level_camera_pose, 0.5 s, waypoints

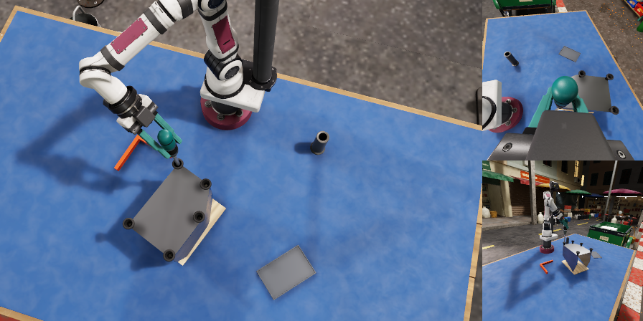R -176 958 338, 52 77 -37, -58 -1 -82, 34. Camera 1307, -1 95 30, 100 1 0
R456739335552577463442499418034

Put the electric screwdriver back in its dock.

R456740334552577463442499418024
